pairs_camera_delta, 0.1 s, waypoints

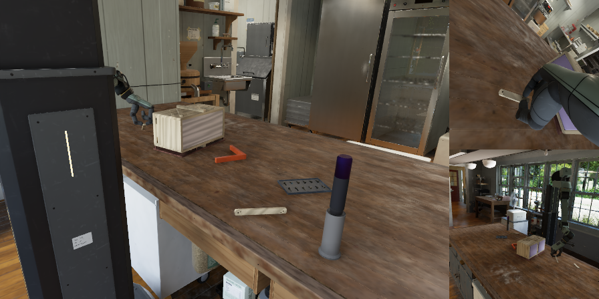R -393 -117 1480, 3 98 21, 94 -10 34, 3, tips 23 39 128, 24 69 131, 8 53 80, -13 50 71. Base. Camera 425, 2 -95 -32

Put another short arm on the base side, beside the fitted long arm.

position x=-5 y=-3 z=+4 rotation rx=-4.6 ry=-10.0 rz=-6.0 grip=-3 thumb thumb_x=+0 thumb_y=+3 thumb_z=-1 index index_x=+0 index_y=-3 index_z=-1 middle middle_x=+0 middle_y=+0 middle_z=+0 ring ring_x=+0 ring_y=+0 ring_z=+0 | base forward=+0 left=+0 turn_left=+0.0
